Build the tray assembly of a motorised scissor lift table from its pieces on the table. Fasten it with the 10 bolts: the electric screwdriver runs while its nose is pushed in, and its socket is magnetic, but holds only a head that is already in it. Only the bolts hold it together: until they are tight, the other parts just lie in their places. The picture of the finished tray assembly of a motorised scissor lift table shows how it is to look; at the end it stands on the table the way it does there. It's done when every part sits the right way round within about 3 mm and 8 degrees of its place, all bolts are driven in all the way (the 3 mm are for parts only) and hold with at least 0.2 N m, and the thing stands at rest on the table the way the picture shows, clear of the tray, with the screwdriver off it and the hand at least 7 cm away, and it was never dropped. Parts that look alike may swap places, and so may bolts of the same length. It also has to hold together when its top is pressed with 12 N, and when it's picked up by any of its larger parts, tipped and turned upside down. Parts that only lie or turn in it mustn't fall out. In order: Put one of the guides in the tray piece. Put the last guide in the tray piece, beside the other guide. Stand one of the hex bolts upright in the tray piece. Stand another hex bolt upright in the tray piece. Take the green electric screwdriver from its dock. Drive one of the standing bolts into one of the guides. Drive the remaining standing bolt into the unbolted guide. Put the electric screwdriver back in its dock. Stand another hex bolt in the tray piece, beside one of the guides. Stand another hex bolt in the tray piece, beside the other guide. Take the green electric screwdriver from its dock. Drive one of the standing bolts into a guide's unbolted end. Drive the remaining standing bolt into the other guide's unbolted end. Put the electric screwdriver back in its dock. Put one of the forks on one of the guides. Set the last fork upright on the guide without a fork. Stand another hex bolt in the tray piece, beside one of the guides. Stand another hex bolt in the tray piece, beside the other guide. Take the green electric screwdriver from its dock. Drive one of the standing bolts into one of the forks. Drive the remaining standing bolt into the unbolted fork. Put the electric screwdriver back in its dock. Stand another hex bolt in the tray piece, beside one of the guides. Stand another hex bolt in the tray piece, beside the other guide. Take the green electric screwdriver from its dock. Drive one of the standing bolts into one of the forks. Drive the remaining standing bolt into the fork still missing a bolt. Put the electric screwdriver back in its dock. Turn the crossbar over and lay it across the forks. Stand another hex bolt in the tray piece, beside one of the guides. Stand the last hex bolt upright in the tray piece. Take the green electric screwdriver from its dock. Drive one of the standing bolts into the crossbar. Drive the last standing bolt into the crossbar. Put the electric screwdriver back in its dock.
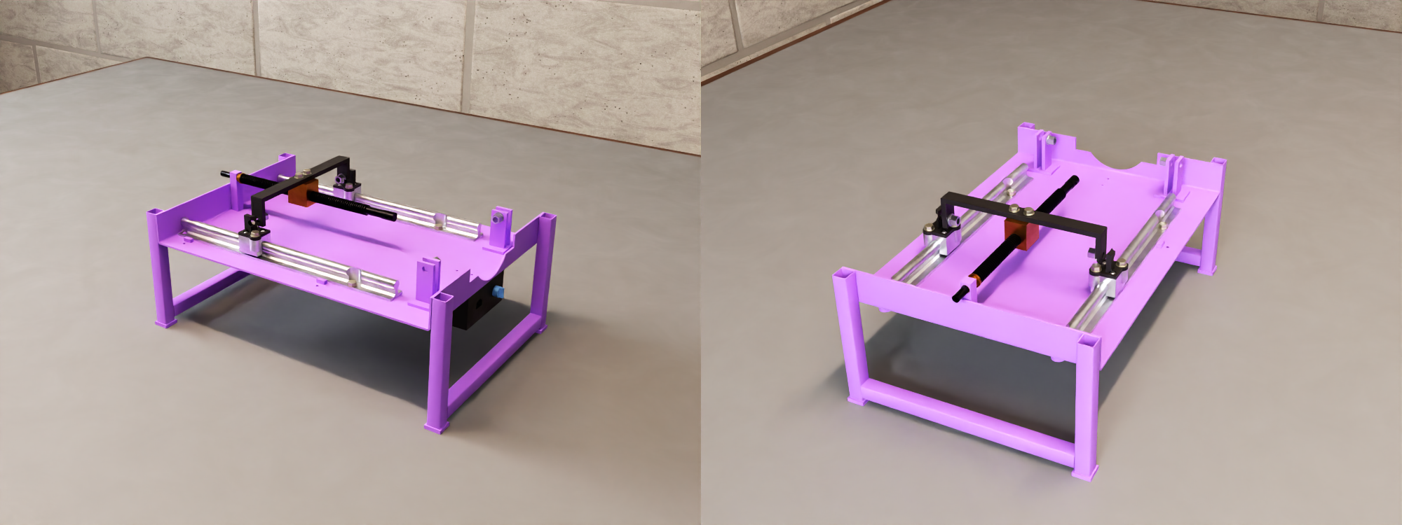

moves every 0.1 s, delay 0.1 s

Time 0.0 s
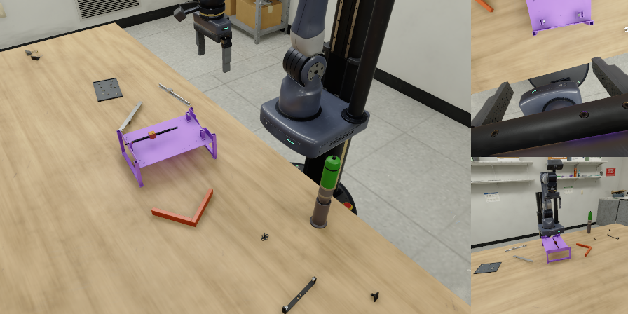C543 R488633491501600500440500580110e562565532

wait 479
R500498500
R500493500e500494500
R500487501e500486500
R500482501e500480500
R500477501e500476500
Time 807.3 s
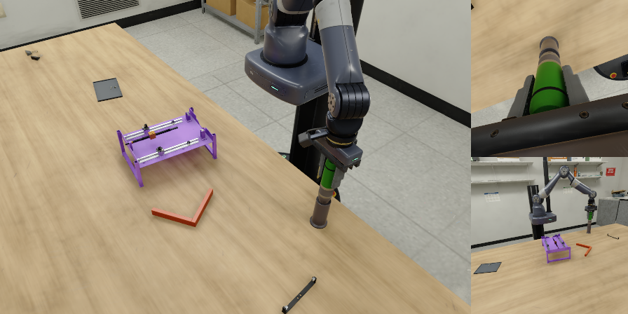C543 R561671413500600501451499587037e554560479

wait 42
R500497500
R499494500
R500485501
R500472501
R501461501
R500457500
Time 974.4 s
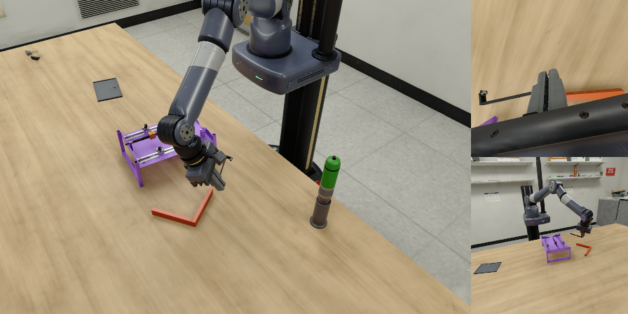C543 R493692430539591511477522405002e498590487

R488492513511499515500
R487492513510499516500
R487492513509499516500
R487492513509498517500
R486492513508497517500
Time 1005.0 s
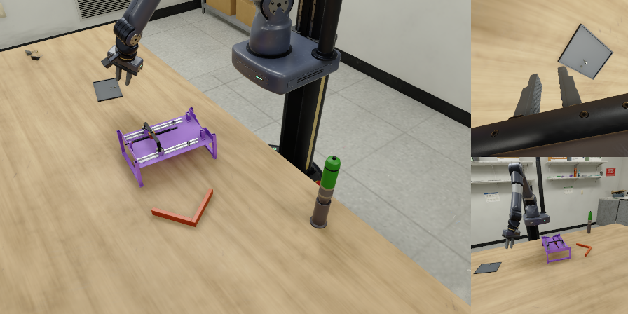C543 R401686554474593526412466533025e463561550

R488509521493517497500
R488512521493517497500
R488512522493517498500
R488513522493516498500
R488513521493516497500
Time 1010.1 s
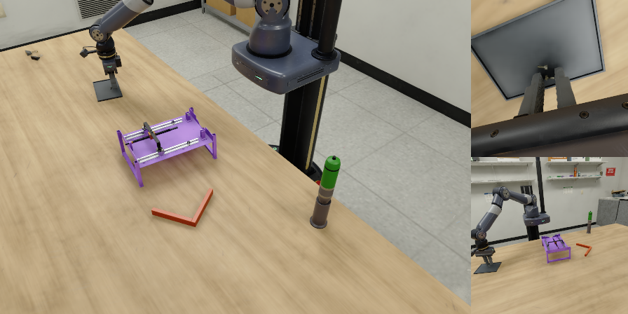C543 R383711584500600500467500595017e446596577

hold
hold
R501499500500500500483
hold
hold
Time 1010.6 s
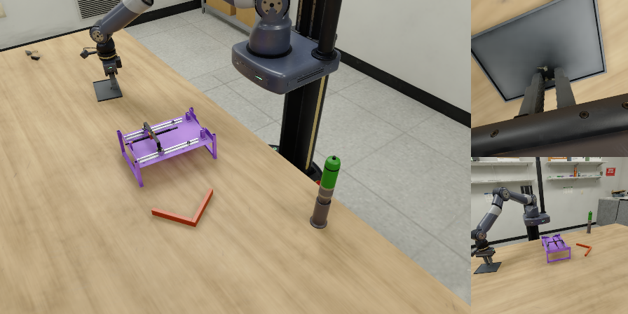C543 R383711584500600500467500595007e446596577

hold
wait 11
R501497500
R501494499
R501491499
R502489498
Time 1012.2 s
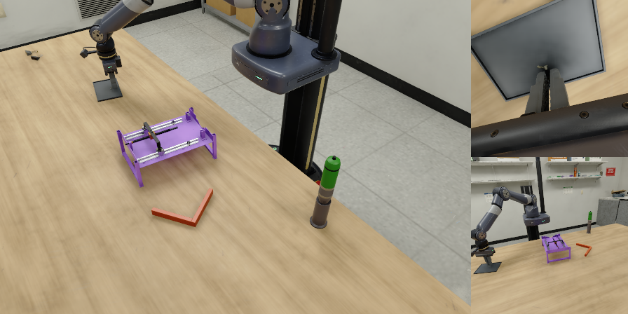C543 R383710584500600500467500595006e446595577

R502491494
R501496489
R500501484
R500504482
R501506488
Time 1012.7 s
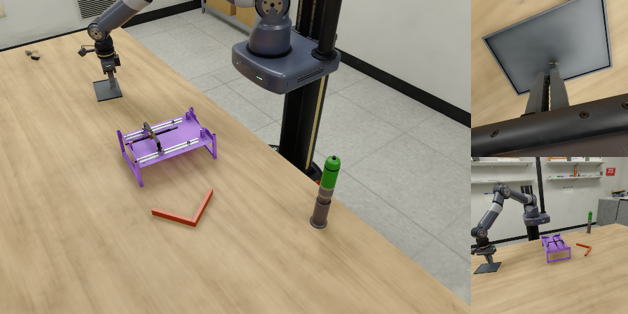C543 R383708578500600500467500595006e446593573

R501506496
R501504499
R501503500
R501502500
R500501501500500500514
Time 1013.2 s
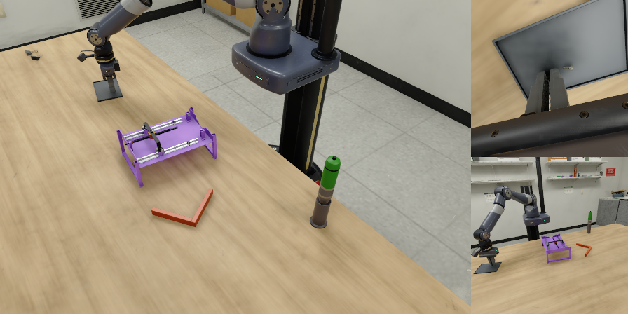C543 R383711576500600500467500595006e446595572

R500500500500500500513
R501500500
hold
hold
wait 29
R501497500
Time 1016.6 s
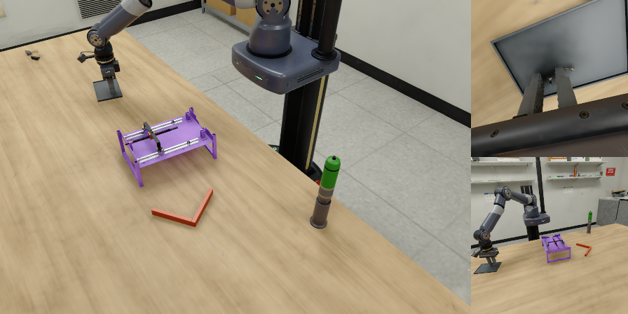C543 R383711576500600500467500595019e446596572

R501494500
R501490500
R501488500500499500500
R501489501500496500500
R501493501500493500500
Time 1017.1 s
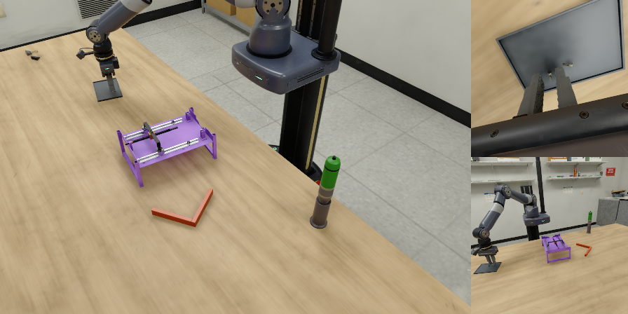C543 R383707576500600500465500594019e447592572

R500496502500490500500
R499499503500487500500
R499500504500485501500
R499500505500483501500
R499500505500483500500
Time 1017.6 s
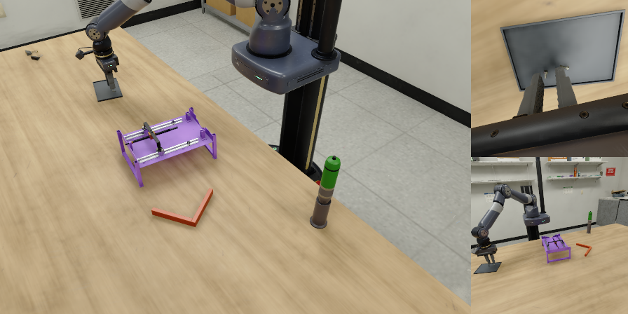C543 R382706578500600500442500581019e447592573

R499501504500483499500
R499501504500482500500
R499500504500482500500
R499499504500483500500
R499500504500483500500
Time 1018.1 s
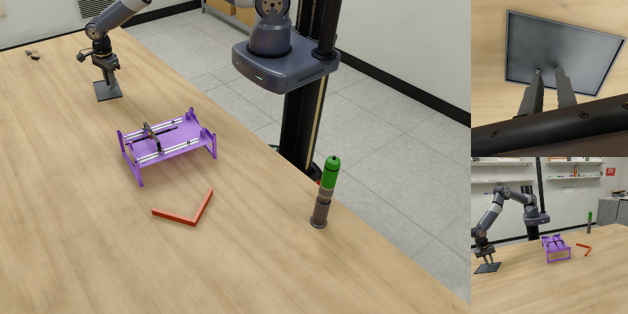C543 R381707580501600499418501558019e446595574

R499500504500482500500
R499500504500482500500
R499500505500482501500
R500500505500482501500
R500500505501483500500
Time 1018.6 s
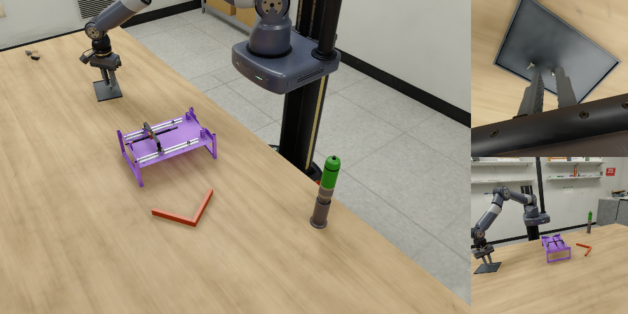C543 R380707583500600499404501526019e446596576

R499501504501483500500
R499501504500483500500
R499500504500485500500
R500499502500490500500
R500499501500494500500
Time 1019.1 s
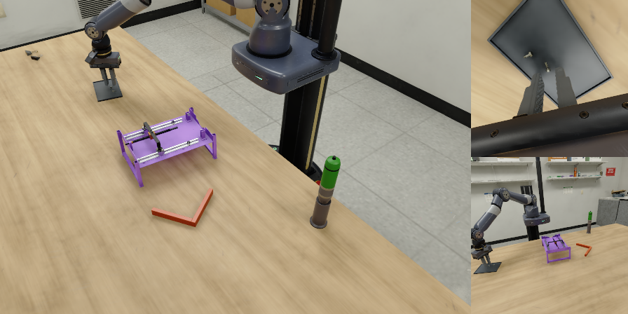C543 R379708585501600500400501499019e446597577

hold
hold
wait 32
R501501500500500500492
R501503500
R502505500
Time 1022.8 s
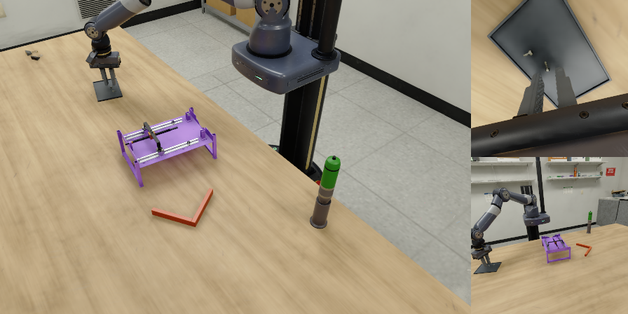C543 R379708585501600500400501496013e446598577

R502505500
R502504500
R501502500
R501501500
hold
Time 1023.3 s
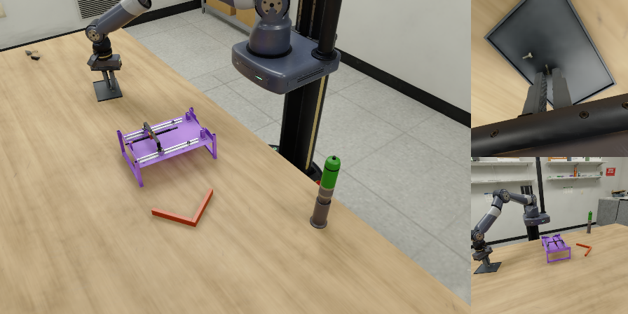C543 R380711585501600500400501496011e445600577

R501499500500500500489
hold
hold
hold
hold
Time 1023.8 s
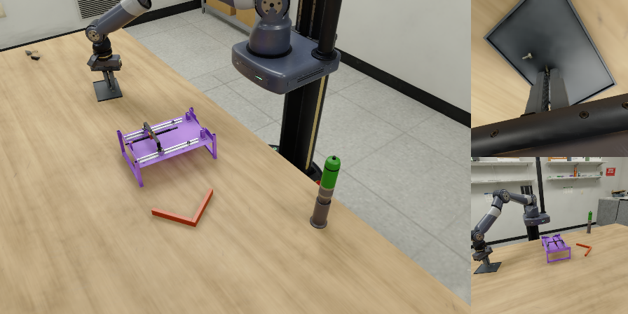C543 R380711585501600500400501496006e445600577

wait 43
R500497500
R500494500
R501490500
R504487498
R510486493502503500500
R517487486503506499500
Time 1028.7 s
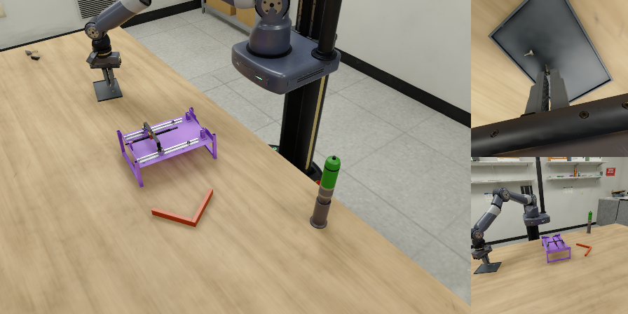C543 R380707584501600501400501497006e446594576

R524487480505508497500
R530487475506510496500
R535486470507511496500
R538486468508512495500
R540487467508513495500
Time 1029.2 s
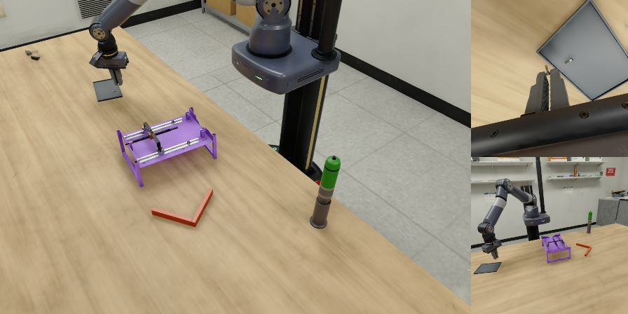C543 R395700571507599511401506515006e451580564

R540488467508513495500
R539488467508513495500
R539489466507513495500
R539489467507513496500
R540488467508513496500
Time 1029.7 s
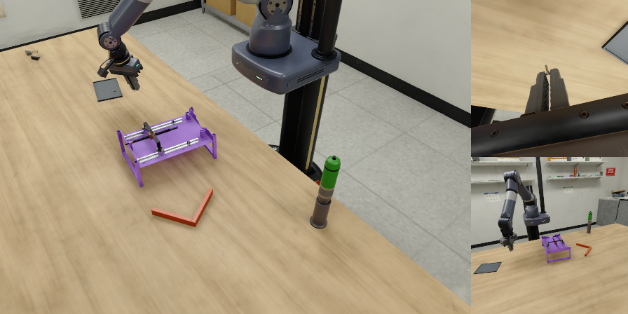C543 R416693552520595522409510540006e457570548

R540488467508514495500
R539488468508514495500
R540488467507513495500
R541488465507513495500
R541489466508513495500
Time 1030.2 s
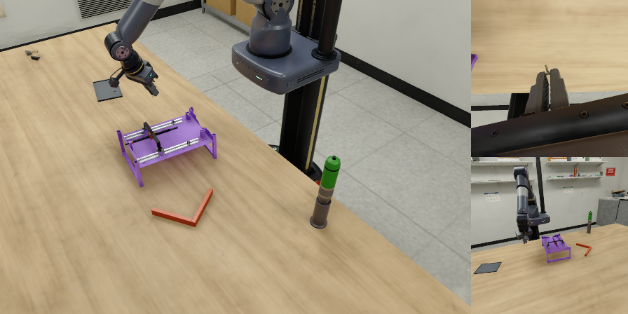C543 R438687533534589530423508563006e465566534

R540490467508514495500
R540491467507514495500
R539492467507513495500
R536494468507512496500
R531496472506511496500
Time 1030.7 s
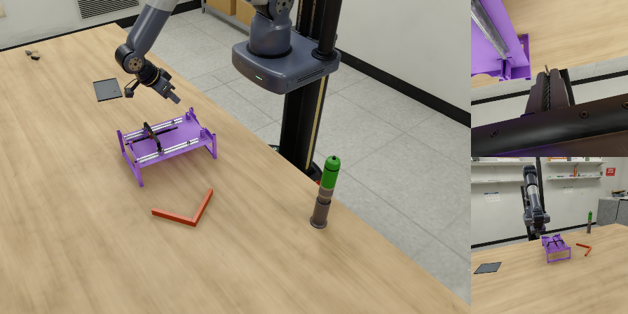C543 R459682514549581533441503581006e472566522

R522497481504508497500
R512499490502505498500
R505499497
hold
hold
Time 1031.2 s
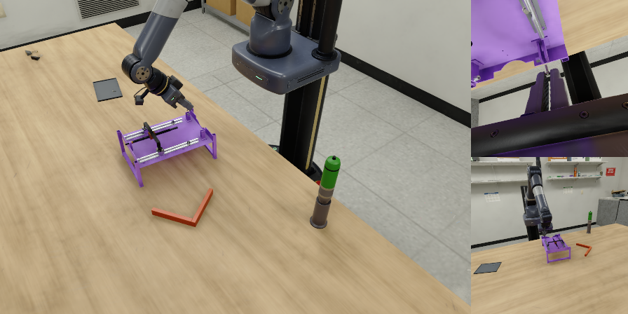C543 R467681507555577532450500587006e474567519

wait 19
R501500500
R500501500
R500503500
R499505500
R499505500
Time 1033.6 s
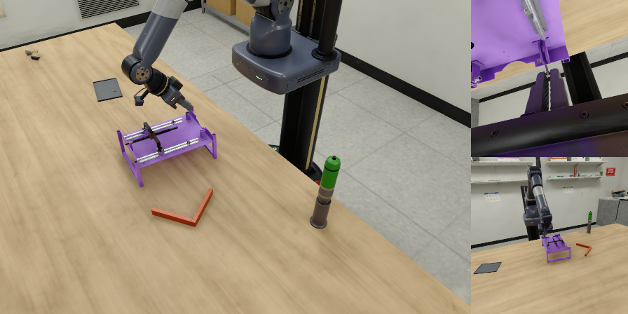C543 R467682506555577532450500587006e473568518

R500504501
R501503501
R501502501500500500514
R500500501500500500506
hold
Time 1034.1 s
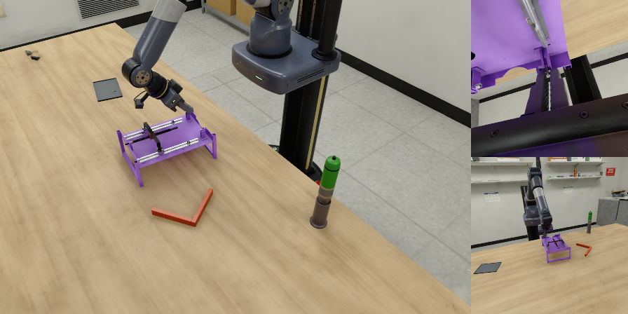C543 R467684506555577532450500587012e473570518

hold
hold
hold
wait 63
R500497500
R499494500
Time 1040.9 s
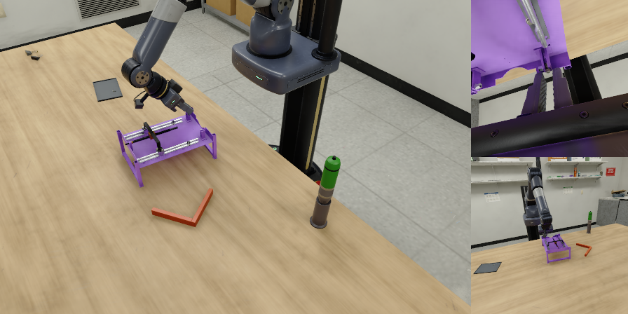C543 R467684506555577532450500587012e473569518

R497490500
R493489503499501501506
R488493508499501502500
R482499514499502504500
R475506521498503506500
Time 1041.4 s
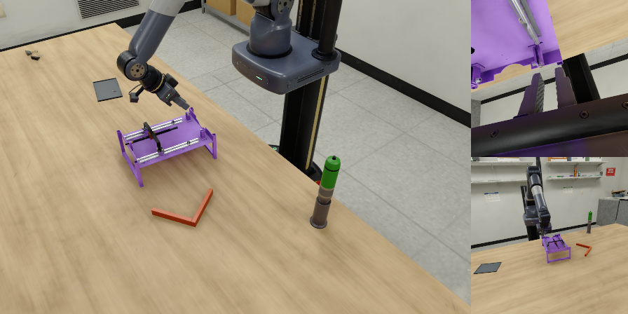C543 R461680509553579530452499588018e472567522

R469510527497504508500
R464512531497505508500
R461512534497505509500
R459514534497505509500
R459514533497505510500
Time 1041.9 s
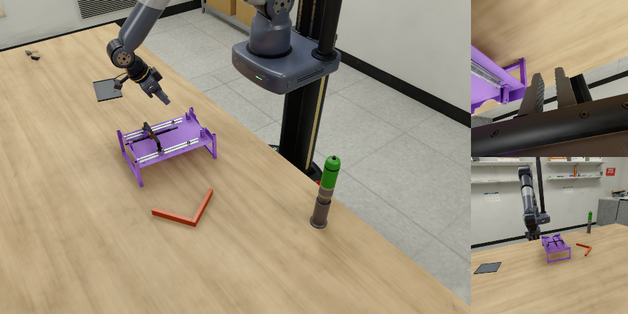C543 R441687526543588520461498592018e463569535

R459514534497505510500
R460513534497505509500
R460512533497504509500
R461512531497504510500
R461513532497505510500
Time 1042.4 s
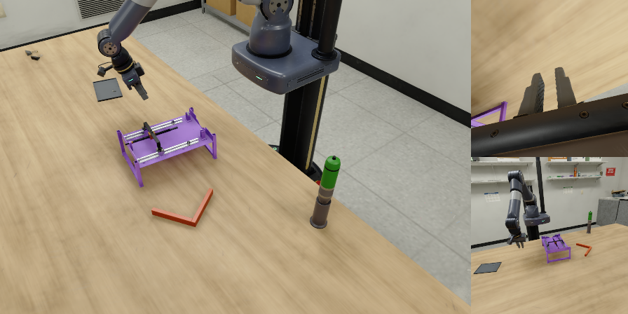C543 R419695544529595512470497595018e455574549

R461514533497505510500
R460513533497505510500
R460512532497505509500
R460512532497505509500
R460512533497505510500
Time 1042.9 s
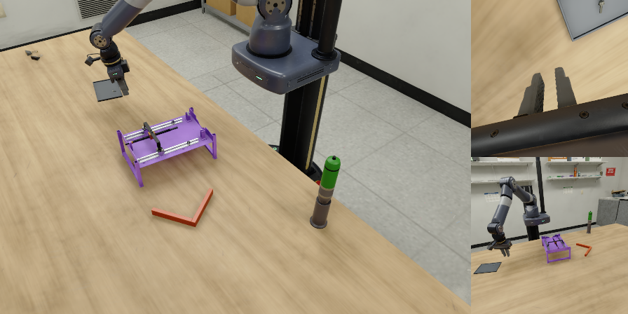C543 R397703562513599504480499598018e449584562

R462512532497504509500
R466510528498504508500
R476507520498503506500
R487503512499502504500
R496501505
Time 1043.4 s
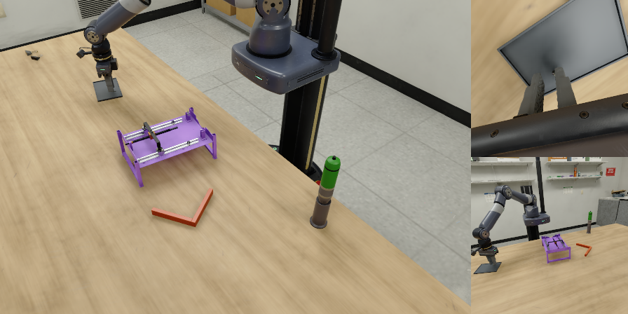C543 R381708576501600500486500599018e446595572

R500500501500500501500
hold
R501499500
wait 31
R501500500500499500500
R501502500500498500493
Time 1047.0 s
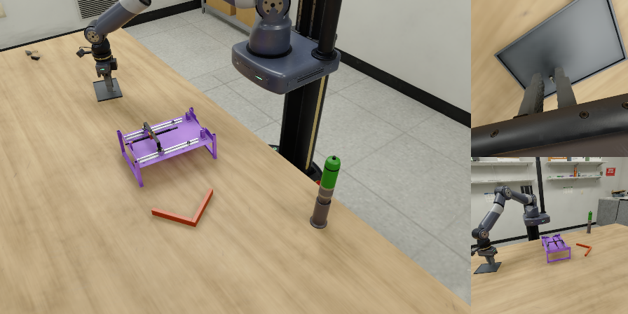C543 R381708576500600500486500599018e446595572

R501504500500496500500
R501504500500496500500
R501504500
R500503500
R500502500
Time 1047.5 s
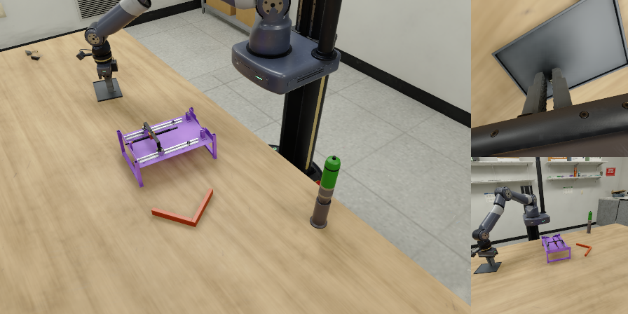C543 R381710576501600500481500598011e445597572

hold
R501500500
R501499500500500500489
hold
hold
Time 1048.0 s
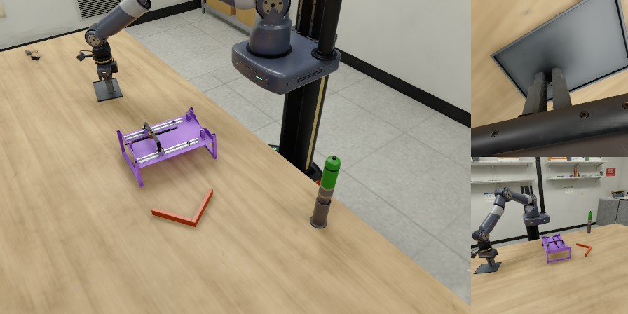C543 R381711576501600500481500598006e445597572

hold
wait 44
R501497501
R501493500
R501488498500499501500
R500485492499499502500
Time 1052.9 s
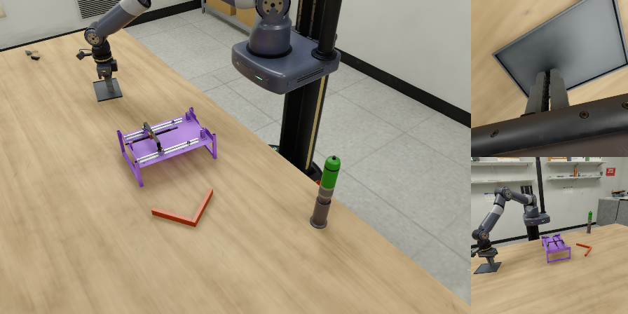C543 R381708576500600500481500598006e446595572

R500484483498499502500
R499483472498498504500
R500482464497497505500
R501480457496496506500
R503480453496496507500
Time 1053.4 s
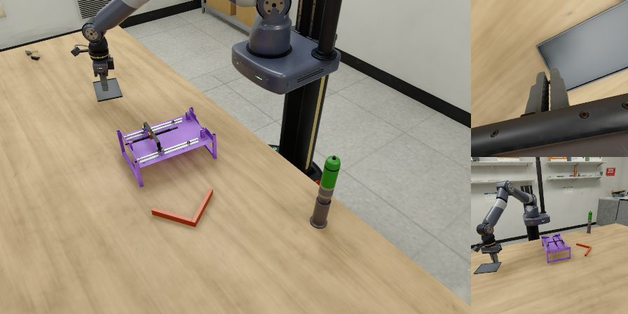C543 R380699559492600495476503597006e449585564

R505480451496496507500
R506480453495496507500
R507480453495497507500
R509480452495497507500
R512481450495496507500
